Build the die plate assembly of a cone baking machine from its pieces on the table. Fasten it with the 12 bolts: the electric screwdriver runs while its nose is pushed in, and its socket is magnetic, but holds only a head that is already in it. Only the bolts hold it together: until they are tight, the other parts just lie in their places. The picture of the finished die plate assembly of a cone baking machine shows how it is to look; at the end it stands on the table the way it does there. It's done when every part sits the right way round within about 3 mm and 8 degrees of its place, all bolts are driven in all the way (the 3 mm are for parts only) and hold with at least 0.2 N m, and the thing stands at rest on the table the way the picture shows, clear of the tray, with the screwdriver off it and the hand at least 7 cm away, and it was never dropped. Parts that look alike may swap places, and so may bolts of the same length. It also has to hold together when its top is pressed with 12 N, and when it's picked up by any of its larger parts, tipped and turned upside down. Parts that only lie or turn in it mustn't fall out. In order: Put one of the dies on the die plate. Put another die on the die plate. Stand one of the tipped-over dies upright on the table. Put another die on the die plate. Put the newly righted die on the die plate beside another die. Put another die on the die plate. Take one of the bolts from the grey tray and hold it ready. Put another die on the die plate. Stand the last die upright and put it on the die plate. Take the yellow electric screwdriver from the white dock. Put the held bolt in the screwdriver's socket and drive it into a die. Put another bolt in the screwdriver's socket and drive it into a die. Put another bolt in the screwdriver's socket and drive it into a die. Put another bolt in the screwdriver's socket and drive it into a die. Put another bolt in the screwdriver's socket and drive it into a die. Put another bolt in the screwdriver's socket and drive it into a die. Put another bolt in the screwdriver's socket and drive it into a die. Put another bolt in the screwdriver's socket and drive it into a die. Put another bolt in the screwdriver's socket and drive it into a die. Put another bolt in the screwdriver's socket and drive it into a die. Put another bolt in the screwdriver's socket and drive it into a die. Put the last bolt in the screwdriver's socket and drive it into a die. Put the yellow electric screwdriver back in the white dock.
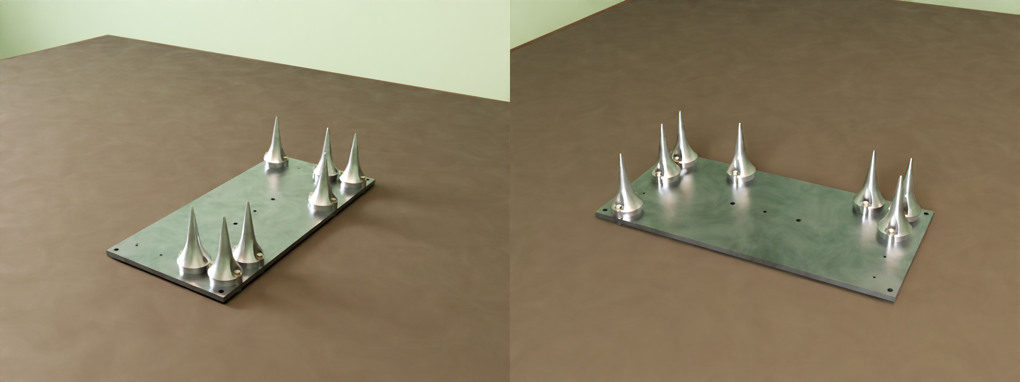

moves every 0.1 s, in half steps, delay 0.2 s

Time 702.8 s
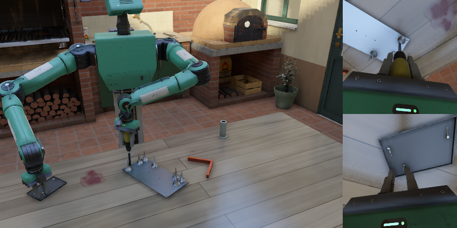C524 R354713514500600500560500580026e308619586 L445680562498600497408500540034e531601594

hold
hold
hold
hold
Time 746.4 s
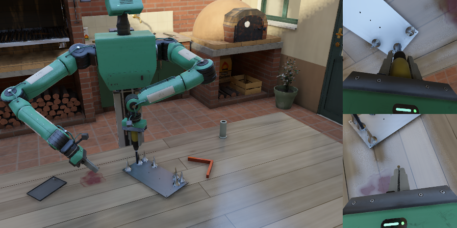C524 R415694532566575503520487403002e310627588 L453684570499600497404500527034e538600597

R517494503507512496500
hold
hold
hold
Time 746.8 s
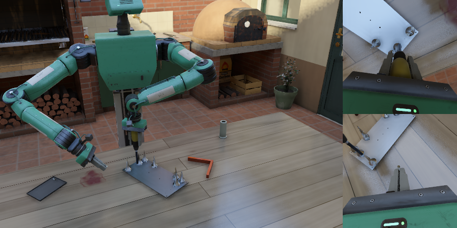C524 R423692533571571499499500400002e312629587 L453684570499600497404500527034e538600597

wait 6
L504502502
L504480502e503486500
L504454502
L502428496
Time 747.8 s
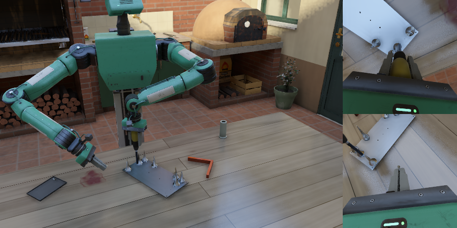C524 R422692533571571499499500400002e312629587 L453684570499600497404500527034e539600598

L495418488498504504500e506458503
L491434473498514518500
L489456456496524534500
L489474444496530542500
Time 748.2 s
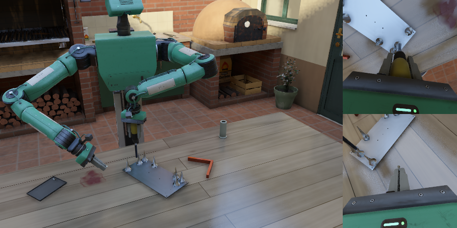C524 R422692533571571499499500400002e311629587 L453671569498600496404499528034e540592598

L490480439494532544500
L488482434491530544500e522552518
L487480436486528543500
L488482443483528543500
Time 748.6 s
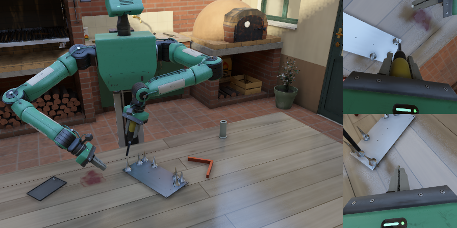C524 R423692533571571499499500400002e311629587 L450664557469595498416474548034e548599603

L490488454484524539500
L487502468492514524500
L484514482497504508500
L486510494
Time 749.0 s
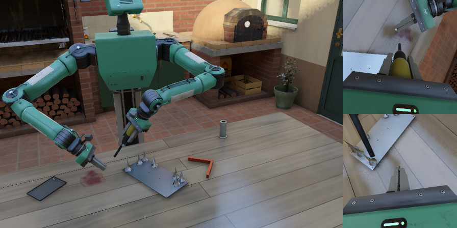C524 R422692533571571499499500400002e311628587 L447660544440580498440457567034e550611606

hold
hold
L504498504
hold
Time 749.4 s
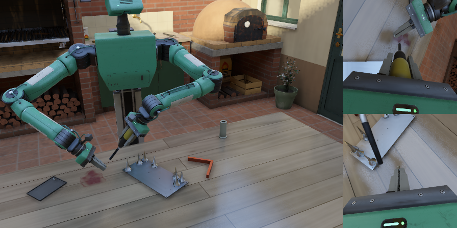C524 R422692533571570499499500400002e311628587 L444663541438578499443455569034e548615605

hold
hold
hold
hold
hold
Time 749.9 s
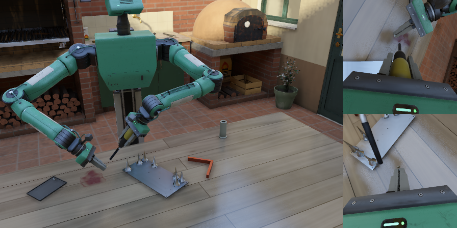C524 R422692533571571499499500400002e311628587 L444663541438578499442455569034e548615605

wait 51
L501496501499502501500
L500498489489516502500
L498502474477530502500e476510489
L497504467470538500500
L497502470467538500500
L497504479479526501500
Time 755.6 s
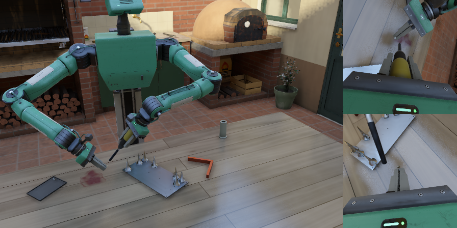C524 R423692533571571499499500400002e311628587 L444663538437577499452461578034e545616604

L496504490490512501500
L497502497496504501500
hold
hold
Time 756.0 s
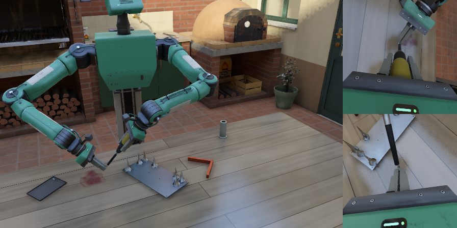C524 R422692533571571499499500400002e312628587 L443665533436577500469475592034e541618602

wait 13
L500498503
L498500504
L498500504
L498500504
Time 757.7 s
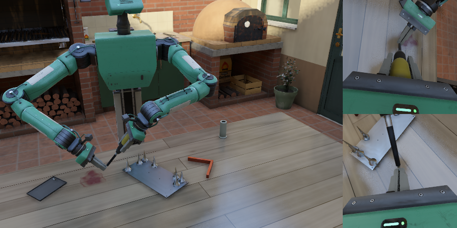C524 R422692533571571499499500400002e312628587 L442665533436577500470475592034e540619602

hold
L500498503503496500500
L499498501508490500500
L500498503501500501500
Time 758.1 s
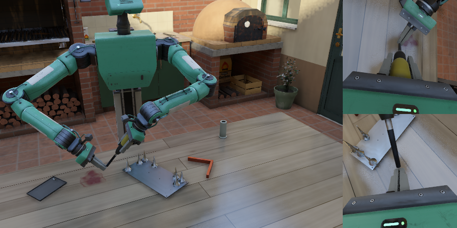C524 R422692533571571499499500400002e311628587 L442666533436577500470475592034e540619602

L500498503487518501500
L503496503
L503494503501498501500
L504494504506492500500
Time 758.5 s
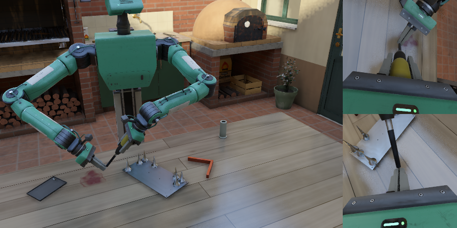C524 R422693533571571499499500400002e311628587 L442666532436577500472476593034e539619602

L503496503503496500500
L503496503
hold
hold
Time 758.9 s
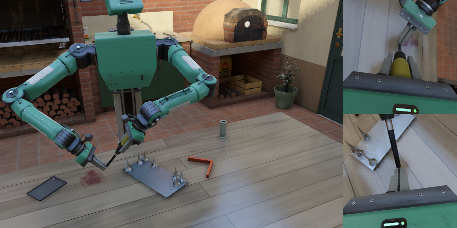C524 R423692533571570499499500400002e312628587 L442666533436577500470475592034e540619602

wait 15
R501498501500500500514
R501498501500500500512
hold
hold
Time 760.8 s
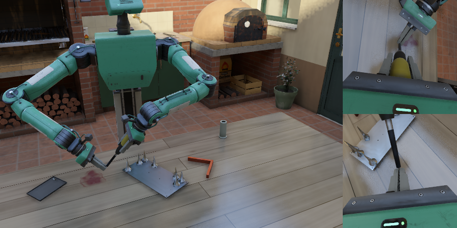C524 R422692533571570499499500400011e312628587 L442666533436577500470475592034e540619602

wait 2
R500496503
R496492504 L503494503
R493490504 L511484509e508488500
R491488502 L522472518
R483488505 L530474538499500490500
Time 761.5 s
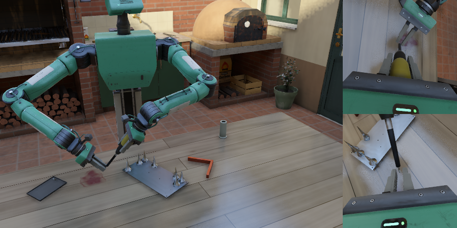C524 R422692533571570499499500400014e311628588 L442666533436577500470475592034e540619602

R467488506 L529488566500500470500
R446496509502504509500 L526500587500500459500
R426510514508512523500 L527504600500500456500e518436499
R413522518513518534500 L530506603502500455500
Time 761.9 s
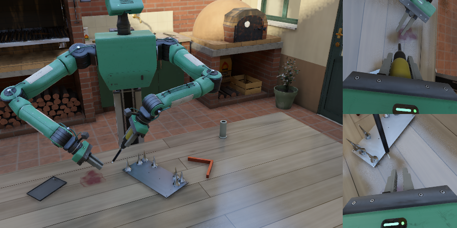C524 R418690533571571499499500400014e308626590 L448662541445583500467479592034e547612604

R404526518514520539500 L533506603502500455500
R400528516513520537500 L532512596500500456500
R399530520511520539500 L528518589500500459500
R400528522510522537503 L520530569501500472500e483484488
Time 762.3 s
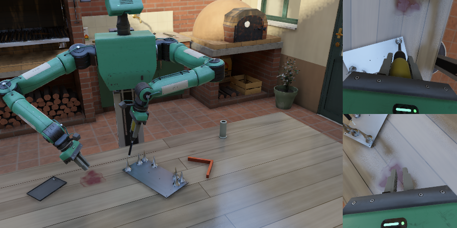C524 R399694537553585498486507401014e301619594 L454664562475597499462491592034e550599604

R397524521507522537500e481476515 L515550540502500487500
R399522523507524540496 L511552517
R403522519505526541500 L507540507
R414530519504522537500 L503526506
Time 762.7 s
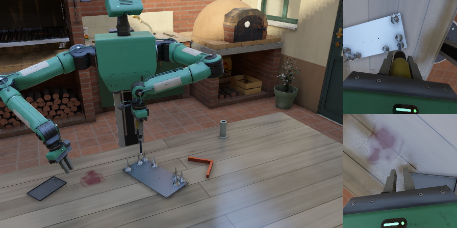C524 R376701541528596499468508406017e295614599 L458672576496600499461500592034e548596602

R430532516502514526500
R454532512501508513500 L500498503
R480532508
R497522503500500503500
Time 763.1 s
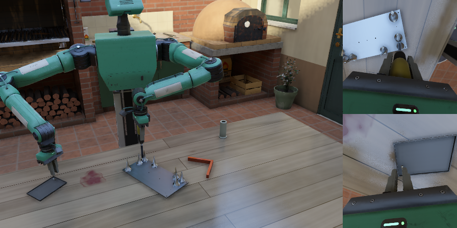C524 R357707545503600500452501412012e293612602 L459678577496600499461499592034e548600603

R504508502
R501500501
hold
hold
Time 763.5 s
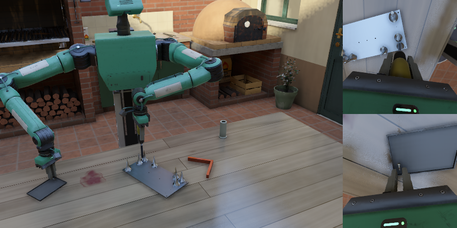C524 R354713545500600500451500413012e293614601 L459678577496600499461499592034e548600603

hold
hold
hold
hold
hold
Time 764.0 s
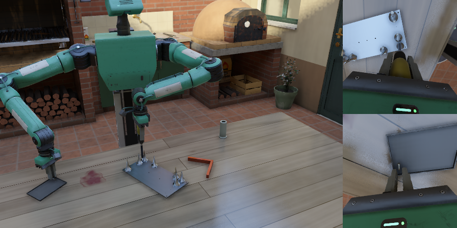C524 R354713545500600500451500413012e293614601 L459678577496600499461499592034e548600603

hold
hold
hold
hold
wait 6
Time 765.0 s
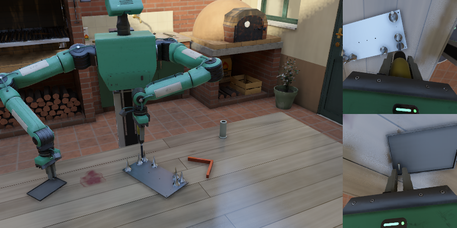C524 R354713545500600500451500413012e293614601 L459678577496600499461499592034e548600603

hold
hold
hold
hold
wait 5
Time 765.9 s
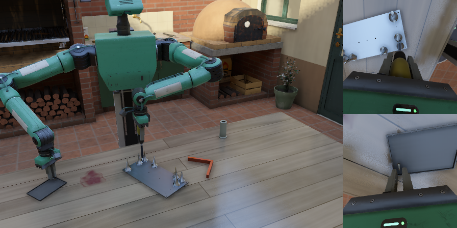C524 R354713545500600500451500413012e293614601 L459678577496600499461499592034e548600603

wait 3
R503498503500500500488
R507498502 L503498503
R511498500
R514496501
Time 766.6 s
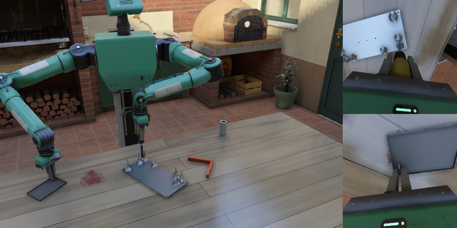C524 R355713545500600500451500413000e293614601 L459678577496600499461499592034e548600603

R514496501
R508498500 L501498504
R504502502 L501500504
R501504501
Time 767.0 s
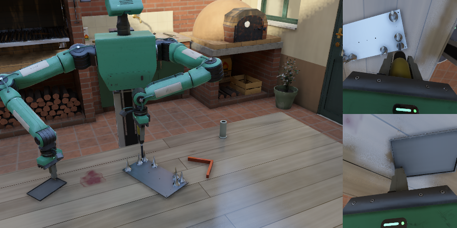C524 R357713545500600500451500413000e294615600 L459678577496600499461499592034e548600603

R500504500 L501502501
R499500499 L501504501
R497498497
R496500496
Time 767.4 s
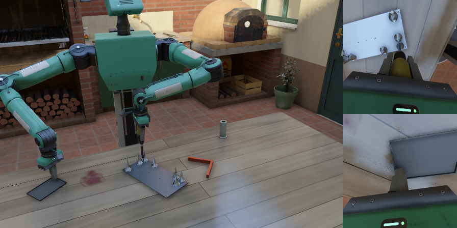C524 R357714545500600500451500413000e295615600 L459679577496600499461499592034e548600603

R496500493 L500498503
R496500493
R495500494
R496500496
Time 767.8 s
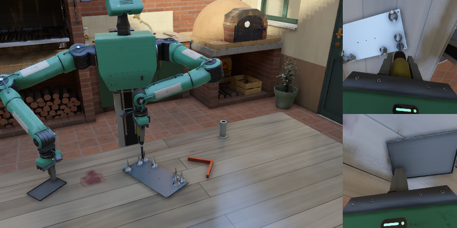C524 R356714543500600500451500413000e295615599 L459680577496600499461499592034e548601603

R496500496
R497496497
R500494500500500500514
R500492506500500500512
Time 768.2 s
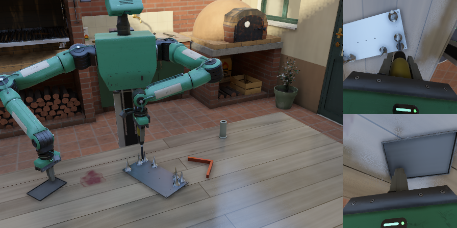C524 R355714541500600500451500413000e295616599 L459680577496600499461499592034e548601603

R497490511500500500518
R495494515
R497498514
R498500510
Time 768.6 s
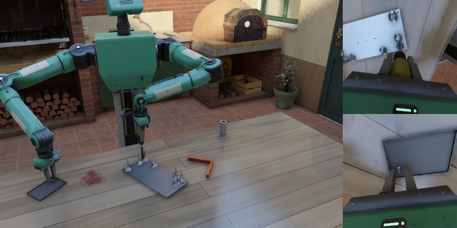C524 R354712542500600500451500413026e295615600 L459680577496600499461499592034e548601603

hold
hold
hold
hold
hold
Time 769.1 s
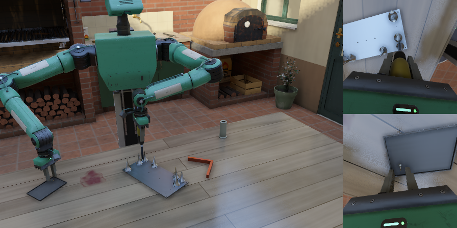C524 R354713544500600500451500413025e294615601 L459680577496600499461499592034e548601603

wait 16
R501498501500498500486
R500500500500492500500 L503500503
R499502499500488500500e506498492 L503504503
R499502499 L501508501
R500500500 L501508501
R501502504499498501500 L500506503
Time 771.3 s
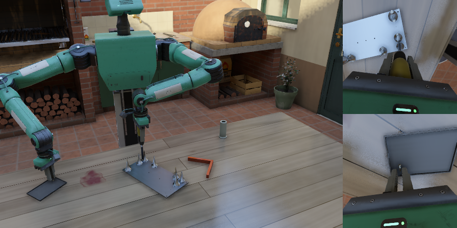C524 R354713543501600501455501410011e294614600 L459681577496600499461499592034e548601603

R501504504 L500508503
R500506503500500500500 L501510501
R501506501 L501510501
R501504501
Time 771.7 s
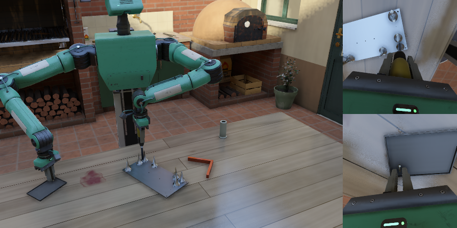C524 R354714543500600500457500410011e294614600 L459682577497600499461499592034e547602602

R501502501 L503508503
hold
hold
hold
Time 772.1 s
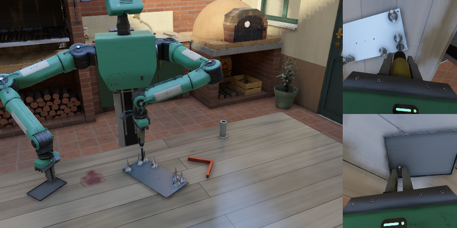C524 R354715543500600500457500410011e295615600 L459682577496600499461499592034e547602602

hold
hold
hold
R501500501500500500489
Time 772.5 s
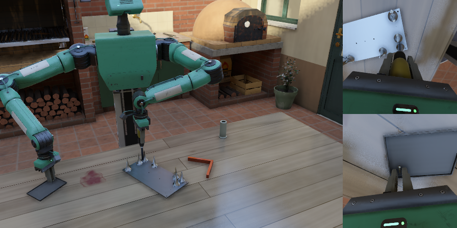C524 R354715543500600500457500410011e295615600 L459683577496600499461499592034e547602603

L500506503
R500500503
hold
hold
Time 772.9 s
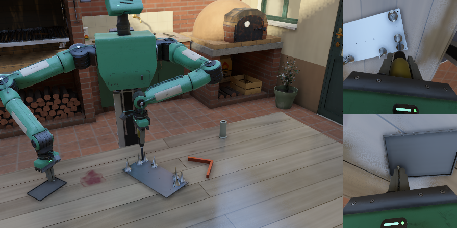C524 R353715543500600500457500410001e295615600 L459683577497600499461499592034e547602602

hold
hold
L501508501
hold
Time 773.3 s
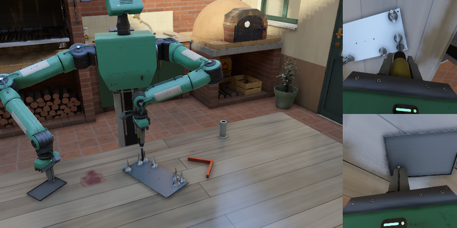C524 R353715543500600500457500410002e295615600 L459683577497600499461499592034e547602602

hold
hold
hold
hold
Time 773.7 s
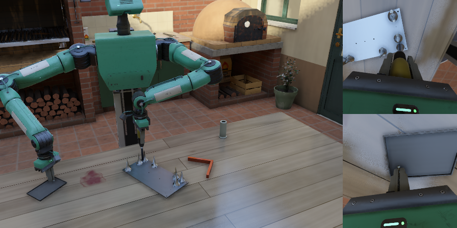C524 R353715543500600500457500410002e295615600 L459683577497600500461499592034e547603602

hold
hold
hold
hold
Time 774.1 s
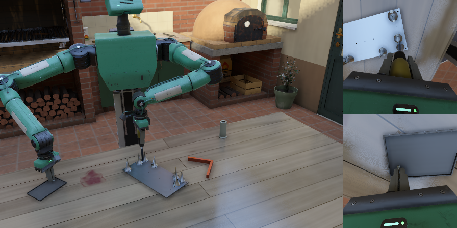C524 R353715543500600500457500410002e295615600 L459683577497600500461499592034e547603602

hold
hold
hold
R501498501
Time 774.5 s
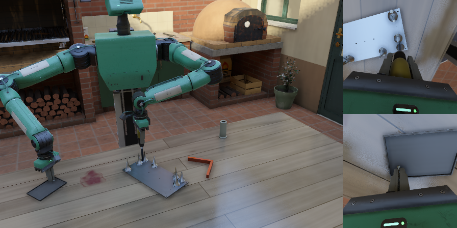C524 R353715543500600500457500410002e295615600 L459683577497600500461499592034e547603602

R504480502 L501506504
R511460500 L501508504
R534458496499496490500
R563464491498490480500
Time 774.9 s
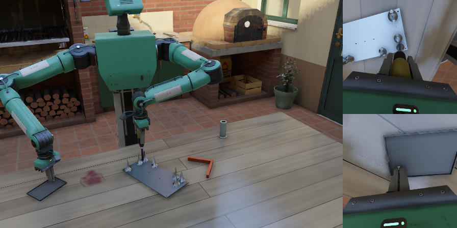C524 R354713543500600500457500410002e294614600 L459683577497600499461499592034e547603602

R585470489497484473500
R598472488496480466500 L501508504500500500500
R602476490496480463500e519510480
R602478490496482466500
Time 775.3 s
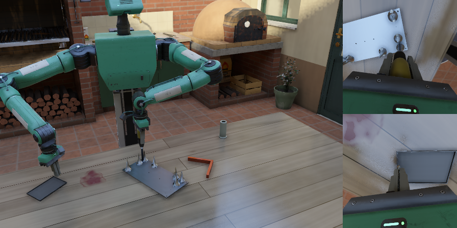C524 R369705541516599499466505406002e296615598 L459683577497600499461500592034e547603602

R605476487494484467500 L501506501
R605476487491484467500 L501508501
R604476486490484466500
R601476486490484466500
